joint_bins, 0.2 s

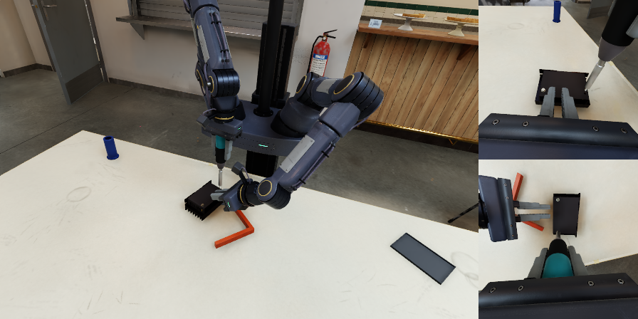R joints -38 36 -10 107 -17 48 53, 398 -28 960, 2 -1 -100, -19 -98 0, 33. L joints 12 66 15 85 27 52 52, 469 -12 850, -25 -81 -53, -95 30 0, 11. Torso joints 542. Base. Camera 1037 223 1420, -78 -24 -57, -33 94 6

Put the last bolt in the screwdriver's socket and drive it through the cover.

128 129 128 129 128 127 128 0 120 131 127 128 126 117 133 25 127 128 128 128
